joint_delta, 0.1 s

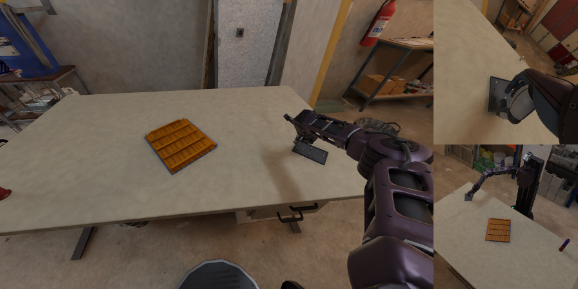R joints 84 51 -104 61 57 -66 97, 595 -445 55, 8 5 -100, 33 -94 -2, 6, tips 15 26 90, 15 53 91, 5 37 62, -8 34 55, -18 33 50. Torso joints 590. Base. Head -5 46. Camera 132 -10 553, 70 -6 -71, -9 -100 0

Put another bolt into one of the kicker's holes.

R485513512482484502572500i500500500m500500500r500500500l500500500 T501 B500500500
